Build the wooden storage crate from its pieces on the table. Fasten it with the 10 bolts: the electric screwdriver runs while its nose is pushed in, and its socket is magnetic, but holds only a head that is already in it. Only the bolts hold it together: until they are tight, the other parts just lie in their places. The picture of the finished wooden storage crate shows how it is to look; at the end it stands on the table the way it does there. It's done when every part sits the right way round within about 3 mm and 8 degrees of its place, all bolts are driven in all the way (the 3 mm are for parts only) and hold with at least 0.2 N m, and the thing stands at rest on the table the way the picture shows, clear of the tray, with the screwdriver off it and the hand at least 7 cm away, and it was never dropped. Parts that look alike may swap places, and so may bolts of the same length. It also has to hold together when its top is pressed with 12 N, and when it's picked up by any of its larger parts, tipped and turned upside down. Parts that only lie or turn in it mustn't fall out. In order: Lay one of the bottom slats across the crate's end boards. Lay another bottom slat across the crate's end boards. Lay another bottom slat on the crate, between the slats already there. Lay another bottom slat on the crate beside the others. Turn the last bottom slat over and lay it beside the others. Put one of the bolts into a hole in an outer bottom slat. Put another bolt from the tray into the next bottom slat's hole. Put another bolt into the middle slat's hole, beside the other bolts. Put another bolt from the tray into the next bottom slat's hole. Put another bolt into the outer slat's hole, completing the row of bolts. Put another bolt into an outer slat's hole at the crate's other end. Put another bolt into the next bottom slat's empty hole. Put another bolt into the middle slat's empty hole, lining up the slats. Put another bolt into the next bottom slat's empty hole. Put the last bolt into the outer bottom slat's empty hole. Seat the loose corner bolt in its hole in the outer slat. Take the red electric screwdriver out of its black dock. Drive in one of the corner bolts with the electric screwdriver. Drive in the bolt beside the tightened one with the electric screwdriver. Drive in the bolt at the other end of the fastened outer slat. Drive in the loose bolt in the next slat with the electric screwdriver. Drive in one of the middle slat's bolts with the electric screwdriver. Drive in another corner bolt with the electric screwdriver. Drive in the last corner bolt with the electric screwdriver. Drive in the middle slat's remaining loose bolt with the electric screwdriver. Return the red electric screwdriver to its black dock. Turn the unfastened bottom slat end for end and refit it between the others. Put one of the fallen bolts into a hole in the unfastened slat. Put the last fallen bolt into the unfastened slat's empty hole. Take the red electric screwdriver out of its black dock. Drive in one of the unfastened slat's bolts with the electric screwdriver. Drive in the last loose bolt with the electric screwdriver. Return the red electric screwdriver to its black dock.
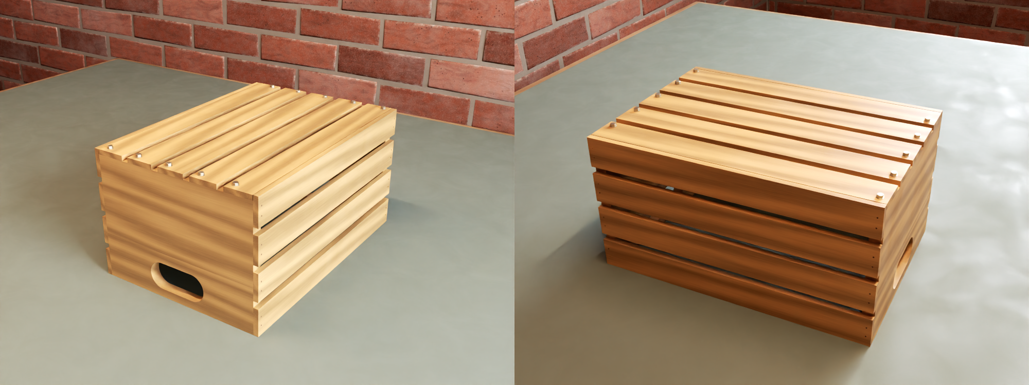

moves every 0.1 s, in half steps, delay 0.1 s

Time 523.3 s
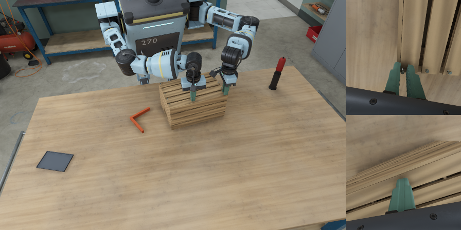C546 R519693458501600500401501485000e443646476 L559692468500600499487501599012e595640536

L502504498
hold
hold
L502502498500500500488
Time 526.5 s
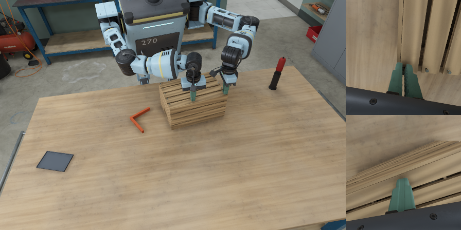C546 R519693458501600500401501485000e443646476 L559692468500600499487501599006e595640536

hold
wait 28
R498526500 L502498498
R498522500 L502496498
R498516500 L500496498
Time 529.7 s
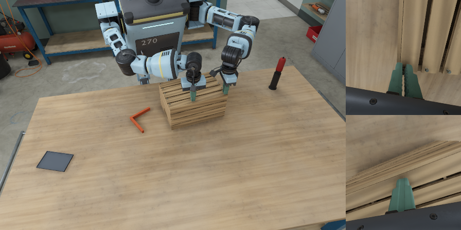C546 R519693458501600500401501485000e443646476 L560691468500600499487501599006e595640536

R498508500 L498496500
R498500500 L498498502
R498492500
R498486500 L500500502
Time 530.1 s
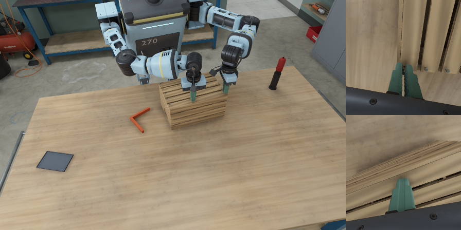C546 R519693458500600500401500485000e443646476 L559690468500600499487501599006e595639536

R500486500
R500488500
R500492500
hold
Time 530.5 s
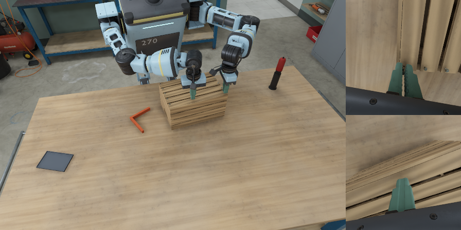C546 R519689458500600500401500485000e443644475 L559690468500600499487501599006e595639537

R500500500
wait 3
L498502500
hold
hold
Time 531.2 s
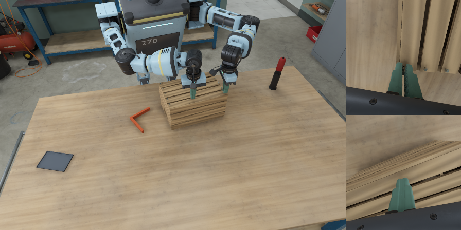C546 R519689458500600500401500485000e443644475 L559690468500600499487501599006e595639536

hold
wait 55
L500504500
L500508502
L500508502
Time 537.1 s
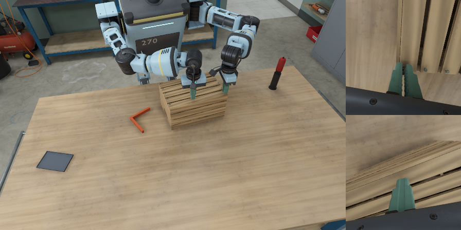C546 R519689458500600500401500485000e443644475 L559691468500600499487501599006e595639536

L500504500
L500504500
L500504500
hold
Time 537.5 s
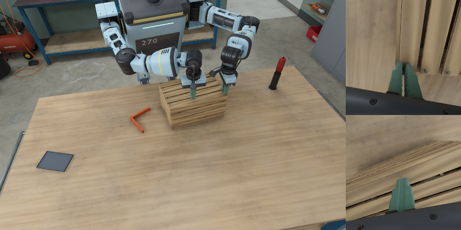C546 R519689458500600500401500485000e443644475 L559692468500600499487501599006e596640537

L500502500
L500504500
hold
hold
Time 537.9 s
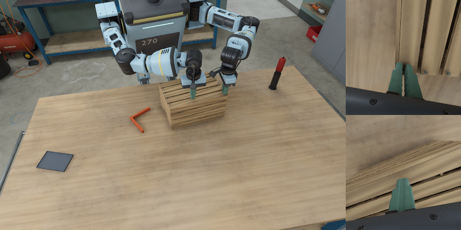C546 R519689458500600500401500485000e443644475 L559693468500600499487501599006e596640537

hold
hold
hold
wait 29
L500500500500500500514
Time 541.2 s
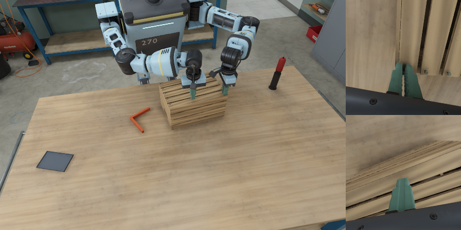C546 R519689458500600500401500485000e443644475 L559693468500600499487501599006e595641537

L500500500500500500510
hold
hold
hold
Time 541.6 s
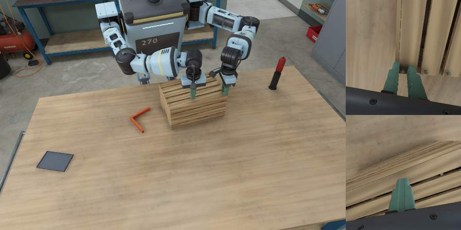C546 R519689458500600500401500485000e443644475 L559693468500600499487501599016e595641537

hold
hold
hold
hold
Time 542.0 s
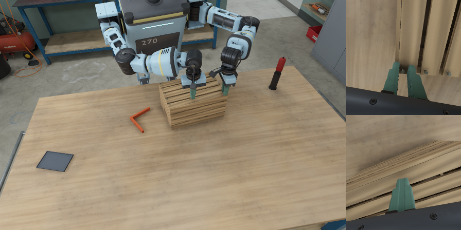C546 R519689458500600500401500485000e443644475 L559693468500600499487501599016e595641537

hold
hold
hold
hold
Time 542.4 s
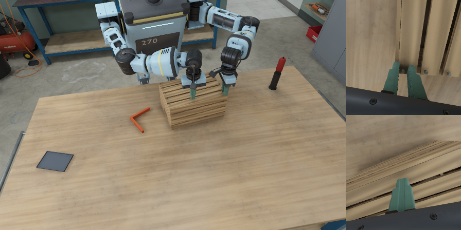C546 R519689458500600500401500485000e443644475 L559693468500600499487501599016e595641537

hold
hold
hold
hold
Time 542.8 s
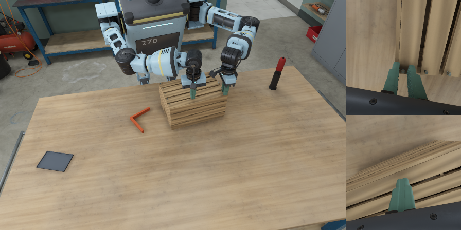C546 R519689458500600500401500485000e443644475 L559693468500600499487501599016e595641537

hold
hold
hold
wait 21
R498496500500500500540 L502498500
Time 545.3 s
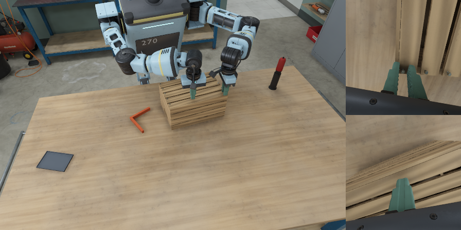C546 R519689458500600500401500485000e443644475 L559693468500600499487501599016e595641537

R492480501500500500540 L504480502500498500500
R480462500500500500540 L513460507500492500500
R445464498500500500540 L539458524500480500500
R411476498e412496470 L565470543500466500500e536482552
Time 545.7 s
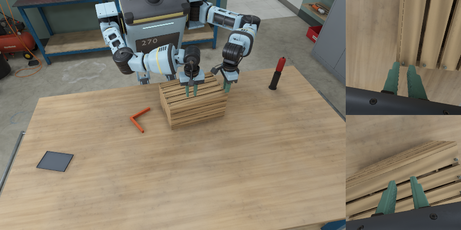C546 R517685458500600500401500485026e441642474 L560688469500600499484501599016e596639537

R397484498e392484470 L582478551500458500500
R393484500 L587480552500456500540
R393486500e394490486 L589482554502454500540
R393486498e391474495 L591482554502454500539
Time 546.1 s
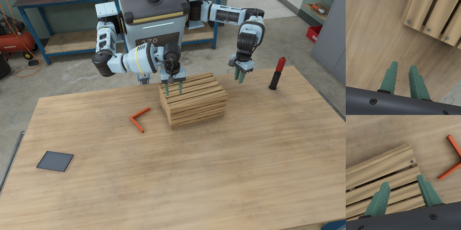C546 R493680457501600500401501485052e420640468 L580682481500600498452502588030e605636551

R391486499 L591484554502456500500
R391484501e394486510 L591484554500456500500
R391488499 L591484556500454500500
R391484497 L589480556500454500500
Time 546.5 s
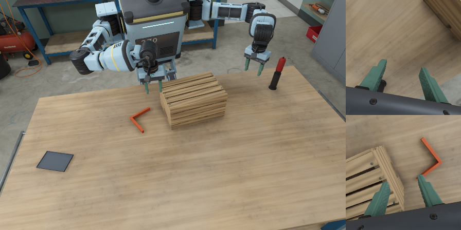C546 R469676457501600500401501485052e396636469 L600679493501600499425501566061e610634567

R391486499 L589482554502454500500
R393486500 L591480554502454500500
R393486498 L591480554500456500500
R393484498e411488549 L589482554500456498500
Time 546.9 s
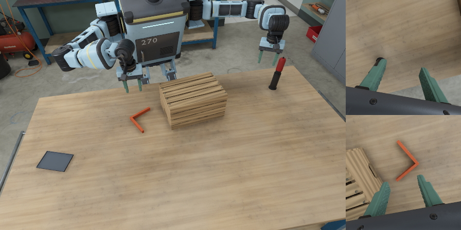C546 R445673457501600500401501485052e374636475 L620674505500600500406500535061e613633579

R395484498 L589482554500454498500
R401484499 L589482554500454500500
R423488499 L584488551502458500500e500490520
R450494500 L574498546502464500500
